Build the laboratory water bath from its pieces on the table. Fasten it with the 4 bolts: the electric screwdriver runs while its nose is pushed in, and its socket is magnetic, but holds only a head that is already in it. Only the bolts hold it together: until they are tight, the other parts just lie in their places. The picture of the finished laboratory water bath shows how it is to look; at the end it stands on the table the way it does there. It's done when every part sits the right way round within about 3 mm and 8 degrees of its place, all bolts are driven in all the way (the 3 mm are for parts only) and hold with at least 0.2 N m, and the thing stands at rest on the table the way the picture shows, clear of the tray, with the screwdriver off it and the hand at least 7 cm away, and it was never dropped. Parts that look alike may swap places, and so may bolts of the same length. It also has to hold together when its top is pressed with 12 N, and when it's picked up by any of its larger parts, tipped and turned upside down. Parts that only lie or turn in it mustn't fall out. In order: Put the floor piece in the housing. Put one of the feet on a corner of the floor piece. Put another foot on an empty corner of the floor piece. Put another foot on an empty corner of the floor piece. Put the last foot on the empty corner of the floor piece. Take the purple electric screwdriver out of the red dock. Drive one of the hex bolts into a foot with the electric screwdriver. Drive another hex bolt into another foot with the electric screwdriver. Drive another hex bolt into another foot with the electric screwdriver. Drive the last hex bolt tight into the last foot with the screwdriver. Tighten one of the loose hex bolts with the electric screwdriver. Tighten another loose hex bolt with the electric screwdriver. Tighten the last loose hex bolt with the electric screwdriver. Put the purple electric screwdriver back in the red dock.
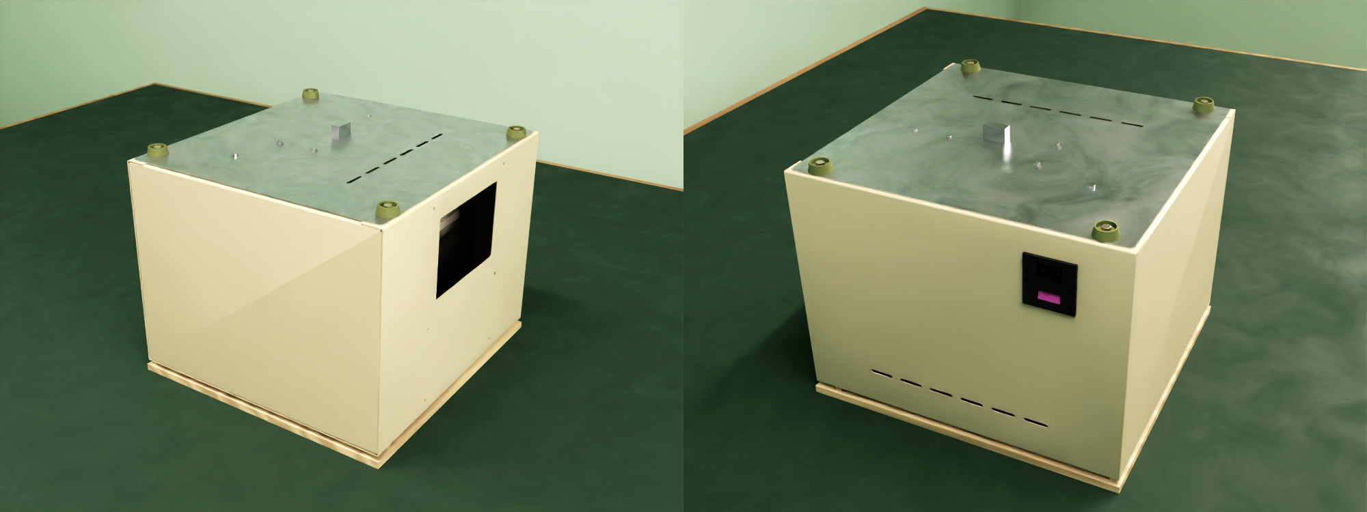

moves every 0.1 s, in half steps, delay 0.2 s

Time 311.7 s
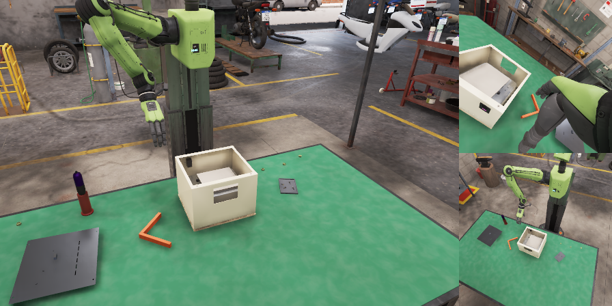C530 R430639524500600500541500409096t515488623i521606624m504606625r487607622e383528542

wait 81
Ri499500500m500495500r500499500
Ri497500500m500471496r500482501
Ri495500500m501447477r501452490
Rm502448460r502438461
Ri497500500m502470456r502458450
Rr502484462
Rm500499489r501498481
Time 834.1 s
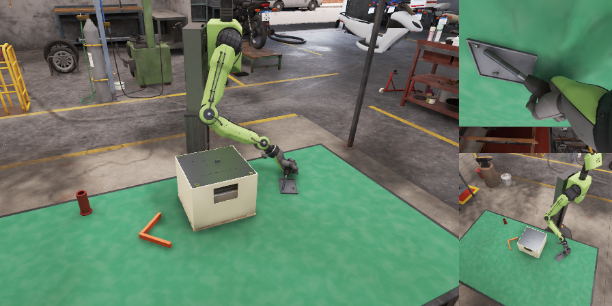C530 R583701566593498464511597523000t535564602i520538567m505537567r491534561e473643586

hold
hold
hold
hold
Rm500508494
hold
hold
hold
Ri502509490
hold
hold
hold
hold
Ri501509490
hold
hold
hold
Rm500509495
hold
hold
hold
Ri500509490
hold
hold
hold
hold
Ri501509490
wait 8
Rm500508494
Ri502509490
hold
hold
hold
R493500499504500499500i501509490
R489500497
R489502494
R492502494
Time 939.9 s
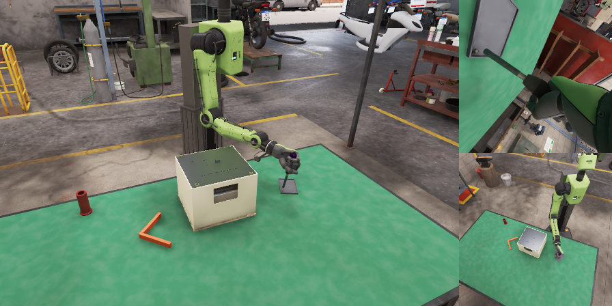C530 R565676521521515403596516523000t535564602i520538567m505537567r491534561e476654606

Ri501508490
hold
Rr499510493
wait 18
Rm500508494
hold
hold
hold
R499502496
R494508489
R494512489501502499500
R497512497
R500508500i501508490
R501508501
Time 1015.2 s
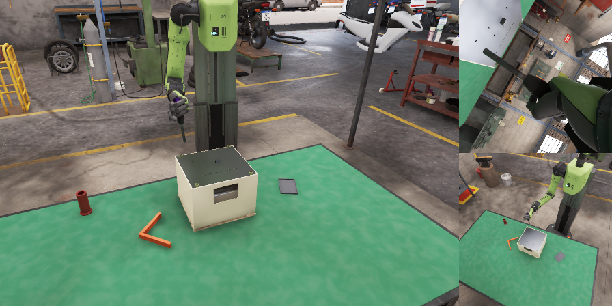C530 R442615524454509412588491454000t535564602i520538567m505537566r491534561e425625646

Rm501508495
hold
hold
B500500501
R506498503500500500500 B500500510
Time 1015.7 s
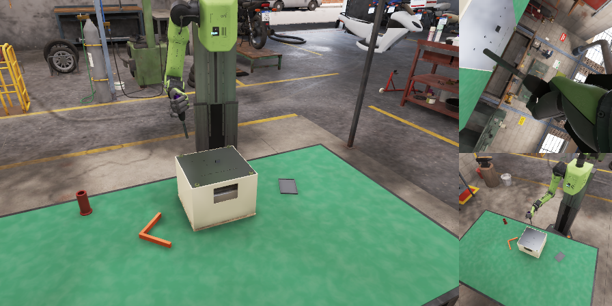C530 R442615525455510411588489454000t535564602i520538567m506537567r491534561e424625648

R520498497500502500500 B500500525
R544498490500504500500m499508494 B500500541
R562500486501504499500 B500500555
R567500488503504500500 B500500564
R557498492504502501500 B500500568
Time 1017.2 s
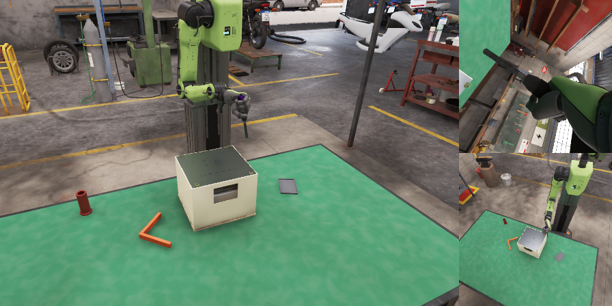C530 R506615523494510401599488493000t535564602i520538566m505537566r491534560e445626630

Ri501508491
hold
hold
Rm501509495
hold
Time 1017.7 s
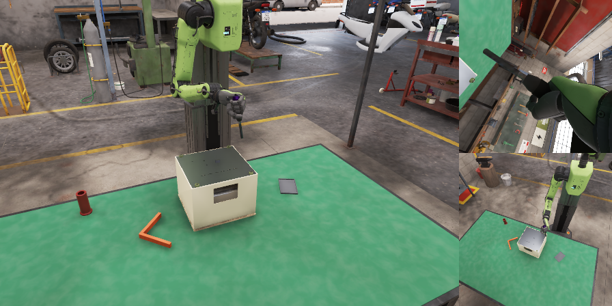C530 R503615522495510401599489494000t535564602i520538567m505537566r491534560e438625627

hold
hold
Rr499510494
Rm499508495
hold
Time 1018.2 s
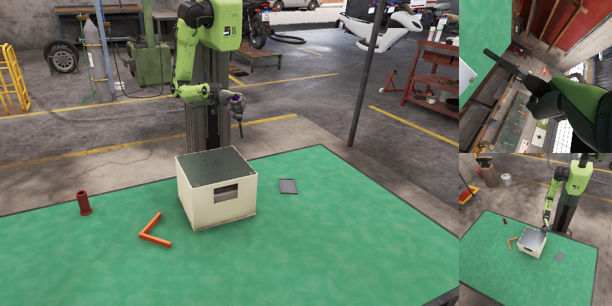C530 R503615522495510401599489494000t535564602i520538567m506537567r491534560e438625627

hold
hold
hold
hold
hold
Rr499510493
hold
Rm500508494
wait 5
R497498508500500500500
R491494528496498501500
R483500542491496506500
R476518544493496513500
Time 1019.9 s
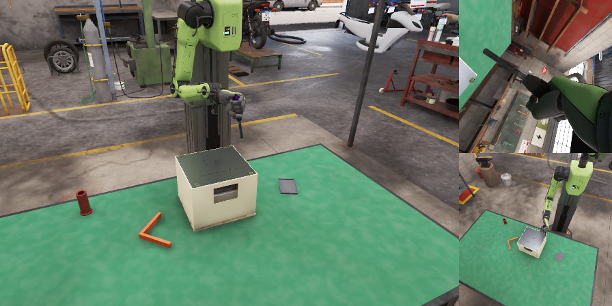C530 R503614523495510401599489494000t535564602i520538567m505537567r490534561e438625628

R474534537496496516500r499509492
R480542522500498514500i500508490
R487542510504500513500
R491532506504500510500
R493522504503500509500r499510493
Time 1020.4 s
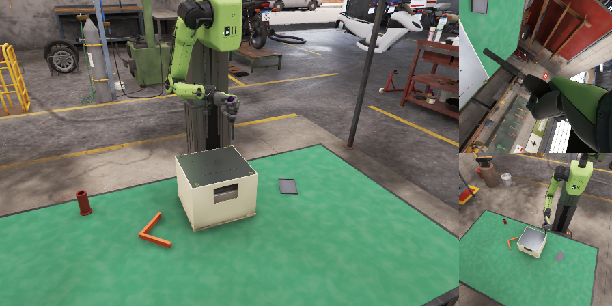C530 R497622533497504400600500497000t535564602i520538567m505537566r490534560e429623638

hold
R499502501
R499500501501500499500i501508491
hold
hold
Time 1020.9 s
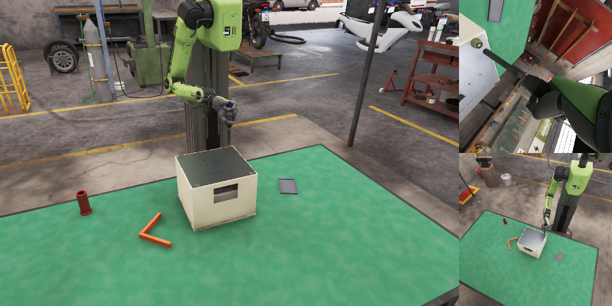C530 R496626533497505400600505497000t535564602i520538567m505537566r490534560e429623639

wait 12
Rm500509495r500510494
hold
hold
hold
hold
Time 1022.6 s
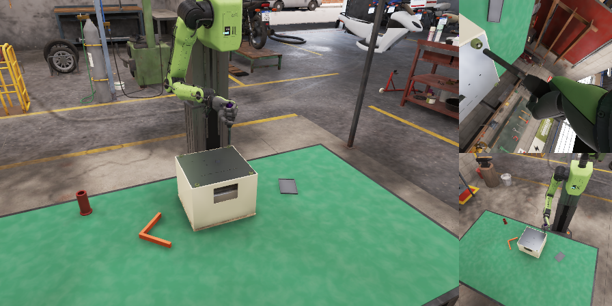C530 R496626533497506400600505497000t535564602i520538567m505537567r491535561e429623639

hold
Rr499510493
hold
Rm500508494
hold
R500502503
R500508506
R500510506
R500510503
R500508500
R499508499
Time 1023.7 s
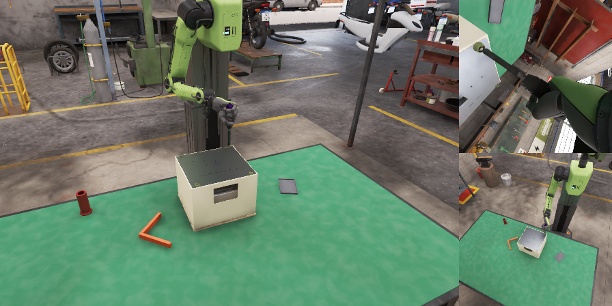C530 R496627534497506400600505497000t535564602i520538567m506537567r491535561e429623640

R499506499
R499510499r499509492
R500514500
R501514499
R500512497i501508491
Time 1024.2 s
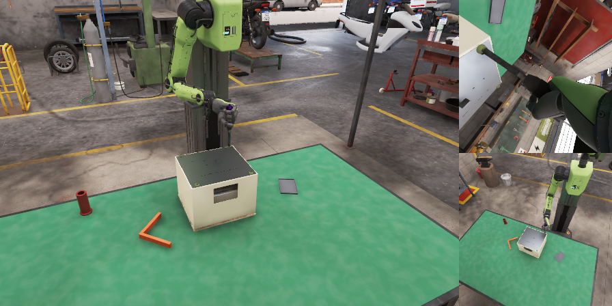C530 R496629534497506400600504497000t535564602i520538567m506537567r491534561e429623640

R501510496
R503510500
hold
R503510506
R503512506r499510493
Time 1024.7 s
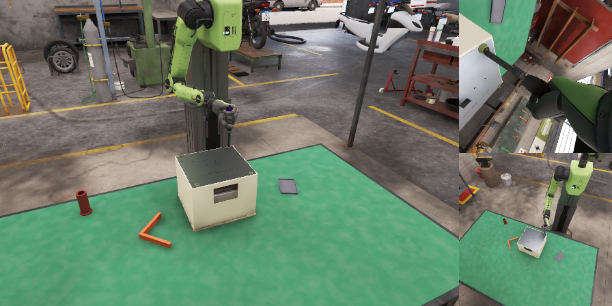C530 R496629533497506400600504497000t535564602i520538567m505537566r490534560e430623639

hold
R501510501
R500508500
R501510499
R503510497
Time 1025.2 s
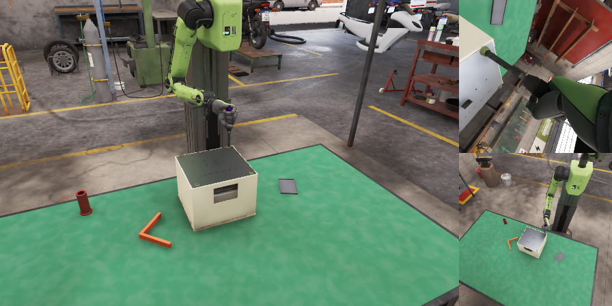C530 R496630534497506400600504497000t535564602i520538567m505537566r490534560e429623640

hold
R503510497
R506510497
R504510499499500501500i502508490
R504510501
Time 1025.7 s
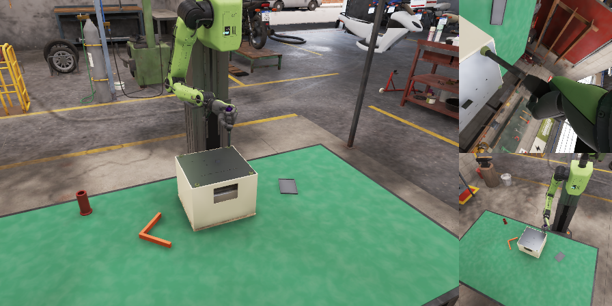C530 R496630533497506400600504497000t535564602i520538567m505537566r490534561e429623639

hold
Ri501508490
hold
hold
hold
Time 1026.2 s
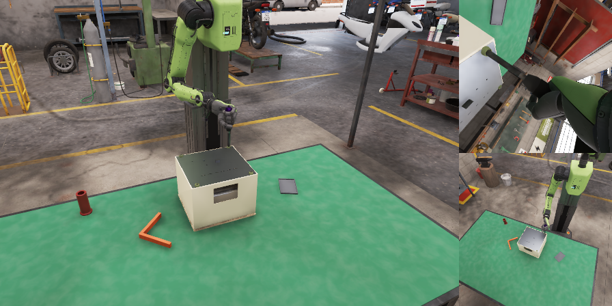C530 R495630534497506400600504497000t535564602i521539567m506537567r490534561e428623640

hold
hold
hold
hold
Ri500508490
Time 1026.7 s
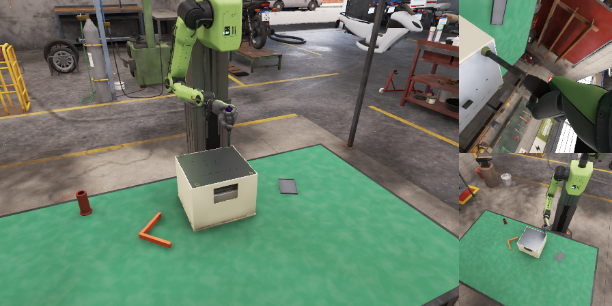C530 R496630534497506400600504497000t535564602i520538567m505537566r490534560e429623640

hold
hold
Rr500510493
hold
hold
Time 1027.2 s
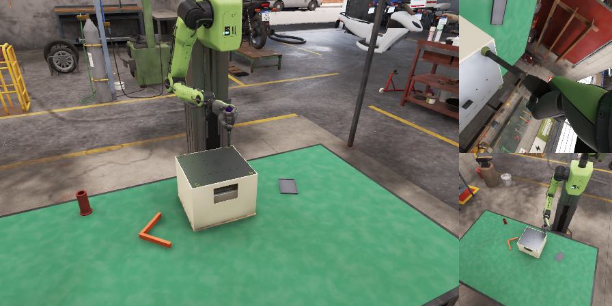C530 R496630534497506400600504497000t535564602i520538567m505537566r490534560e429623640

hold
hold
Ri501508491
hold
hold
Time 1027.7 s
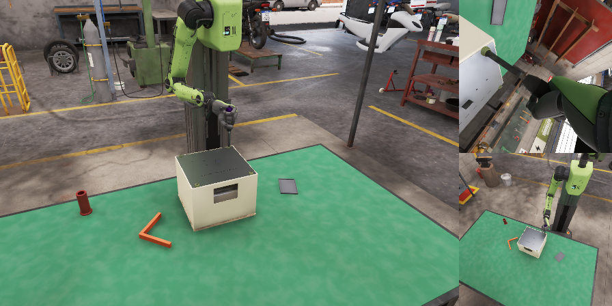C530 R496630534497506400600504497000t535564602i520538567m505537566r491534560e429623640

hold
Rr499510493
hold
hold
hold
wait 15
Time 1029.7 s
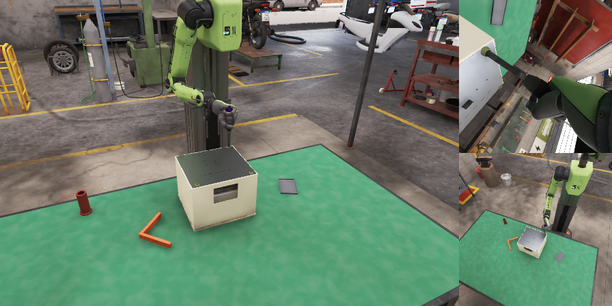C530 R496630534497506400600504497000t535564602i520538567m505537566r491534561e429623640

hold
hold
hold
hold
hold
Ri502508491
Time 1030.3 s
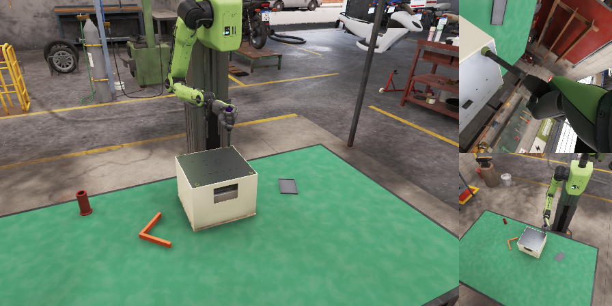C530 R496630534497506400600504497000t535564602i521538567m505537566r491534561e429623640

hold
hold
Ri501508491
hold
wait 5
Ri500508491
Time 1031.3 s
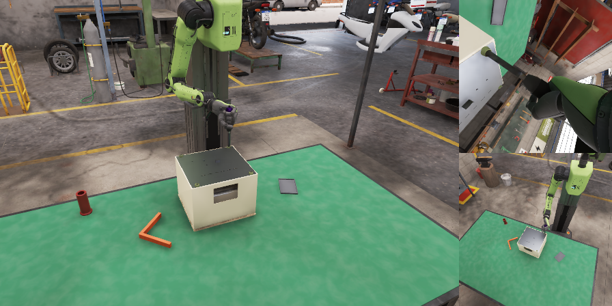C530 R496630534497506400600504497000t535564602i520538567m505537566r491534561e429623640

hold
hold
hold
hold
hold
hold
hold
Ri501508491
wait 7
R506494497
R509468492499500499500
R519448476494500494500
R529434455490502487500
R534446438492502486500
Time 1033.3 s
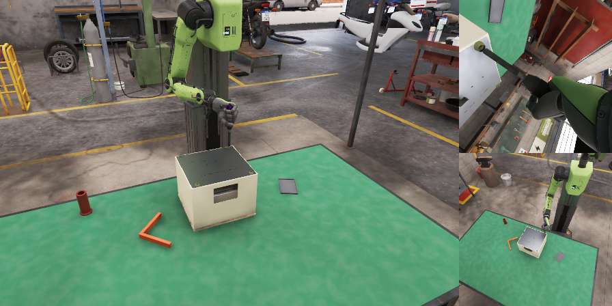C530 R497626532497505400600504497000t535564602i520538567m506537566r491534561e429623639

R536462425492504489500
R537476418494504491500
R535486415500506494500
R533494414500506497500
R532500413501506499500
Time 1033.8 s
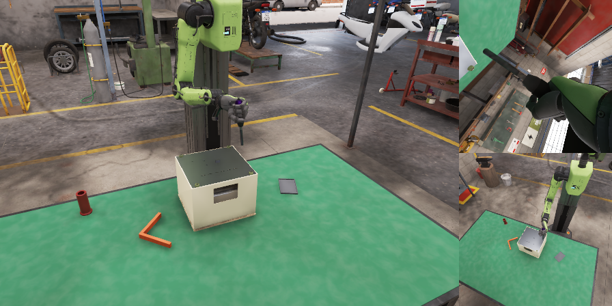C530 R507614510493499400600493493000t535564602i520538567m506537566r491534561e444625618

R530512414504506504500
R529526418506506509500
R522538434507506510500
R515544452511504511500
R509542469510504510500
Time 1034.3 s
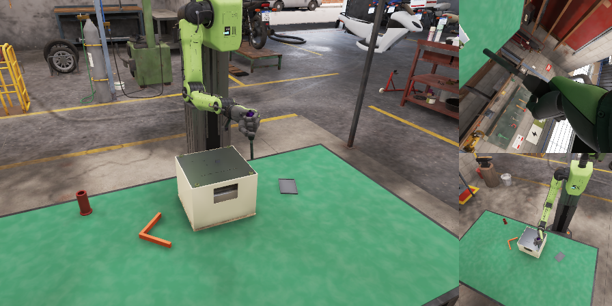C530 R515619487488500401599498488000t535564602i520538567m506537566r491534561e458620600

R506534483508502509500
R504522493506502506500i501508490
R501508499
R501502501
R500500503503500500500
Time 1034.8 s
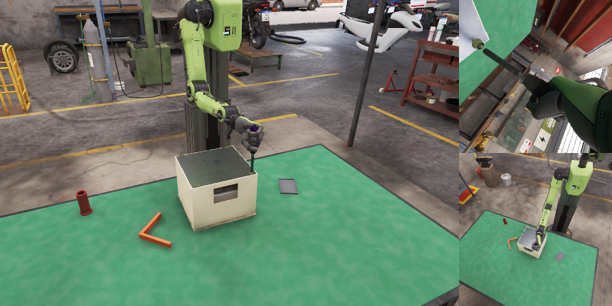C530 R516627482486505401599505486000t535564602i520538567m506537566r491534561e462618596

hold
Rr499509492
hold
hold
hold
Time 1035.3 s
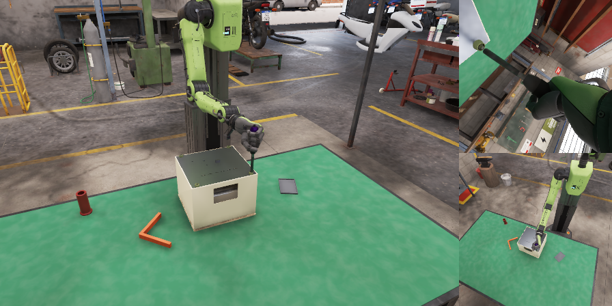C530 R516627482485506401599505486000t535564602i520538567m506537566r491534560e462618595

hold
Rr499510493
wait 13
Ri501508491
hold
Rr499510494
R501498504
R500496508
R499500510
R500504506
R499506501500500500500r499510493
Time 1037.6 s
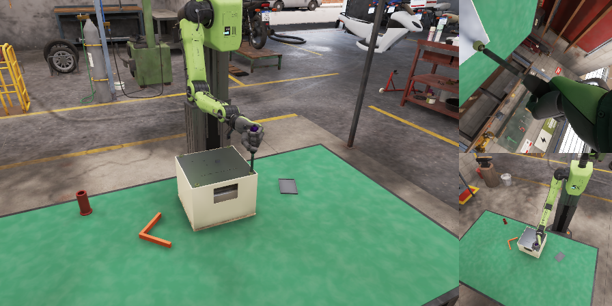C530 R516627483486506401599505486000t535564602i520538567m506537567r490535561e462619597

R500508500
R500510500
R500512500
R499514499
R499518496
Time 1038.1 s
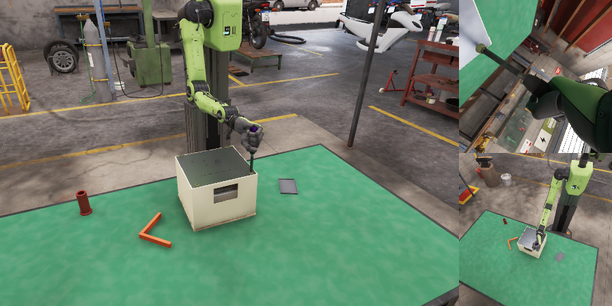C530 R515628483486505401599505486000t535564602i520538567m505537567r490535561e462618596

Ri500508490
R499514496
R499514499
hold
R500514503
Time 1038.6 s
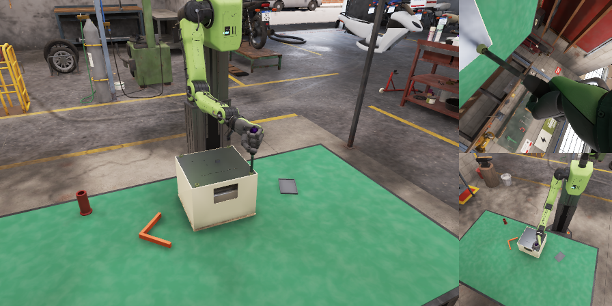C530 R516629482486505401599505486000t535564602i520538567m505537566r490535561e462618596

R499514504
hold
R494512500
R493512499i501508491r500510492
R494512497
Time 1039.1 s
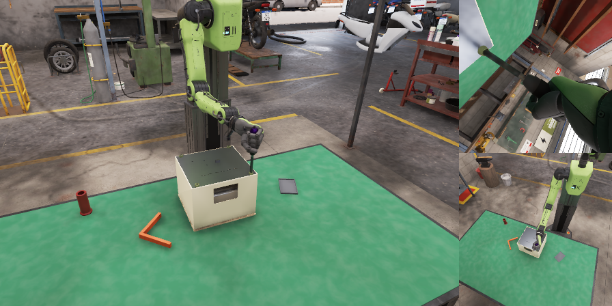C530 R516629483486505401599505486000t535564602i520538567m505537566r490535561e462618596

R496512496
R497512494
R499512496i501508491
R501512496
R500512497
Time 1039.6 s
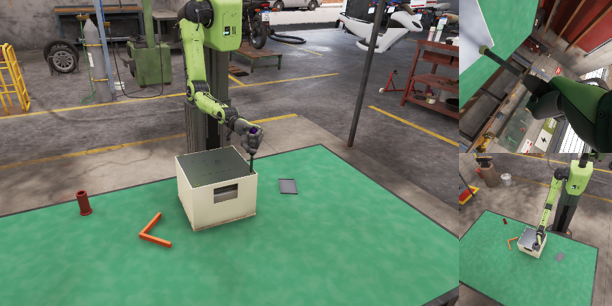C530 R515629483485506401599505486000t535564602i520538567m505537566r491534560e462618596

R499514499
hold
hold
hold
hold
